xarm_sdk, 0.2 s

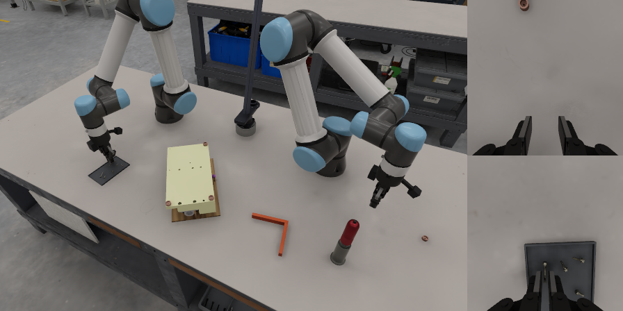R 473 -431 41, 0 0 -100, 19 98 0, 8. L 269 618 117, 0 -1 -100, 98 -21 1, 34. Camera 1020 484 911, -63 -35 -69, -46 89 -2
right.set_servo_cartesian([472.5, -430.7, 41.2, -180.0, -0.1, 169.3])
right.set_gripper_position(79)
left.set_servo_cartesian([269.2, 617.8, 116.6, 179.7, 0.5, 77.9])
left.set_gripper_position(337)

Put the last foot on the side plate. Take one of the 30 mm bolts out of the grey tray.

right.set_servo_cartesian([472.6, -430.7, 41.2, -179.9, -0.1, 169.3])
right.set_gripper_position(89)
left.set_servo_cartesian([268.0, 671.5, 103.0, 179.8, 0.0, 78.8])
